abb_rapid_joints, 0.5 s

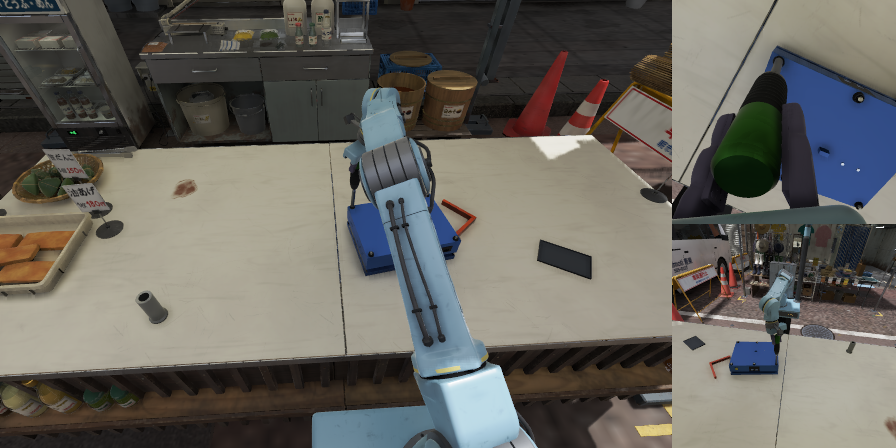R joints -12 62 -29 46 18 79 99, 790 66 261, 20 19 -96, 71 -71 1, 30. Torso joints 577. Base. Camera 20 180 806, 69 -4 -72, -6 -100 0
MoveAbsJ [-12.1,62.1,-28.6,46.5,17.8,78.9,99.1], vmax, fine, tool0;
g_MoveTo 30.3;
Set_torso [577.3];
Set_base [0.0,0.0,0.0];

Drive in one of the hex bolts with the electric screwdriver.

MoveAbsJ [-12.0,62.3,-28.8,45.9,17.5,79.4,99.2], vmax, fine, tool0;
g_MoveTo 0.4;
